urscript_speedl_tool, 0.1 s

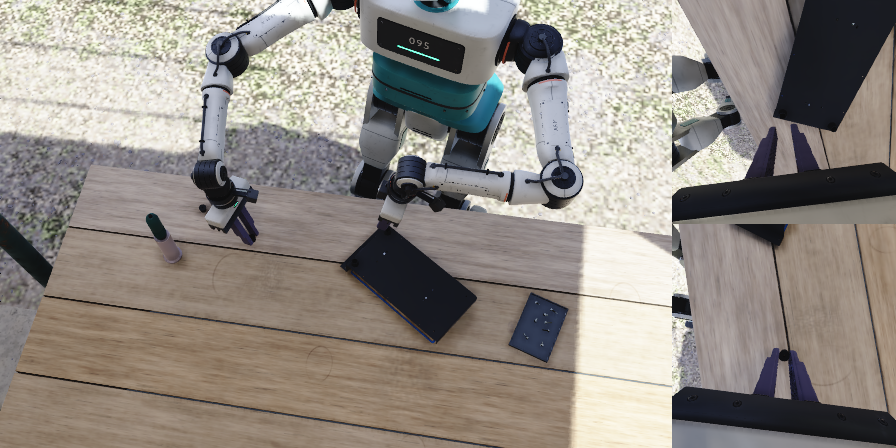R -277 1603 787, 21 97 -11, -45 -1 -90, 18. L 59 1538 794, -19 98 9, -34 2 -94, 25. Base. Camera 1661, -3 89 45, 100 4 0

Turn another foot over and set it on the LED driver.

speedl(in_tool([0.196, -0.113, -0.024, 0.02, 1.11, 0.02]), a=5) # right
rq_move(255) # right
speedl(in_tool([-0.043, 0.005, -0.018, 0.21, -0.99, -0.50]), a=5) # left
rq_move(205) # left
set_base([0.000, 0.000, 0.00])
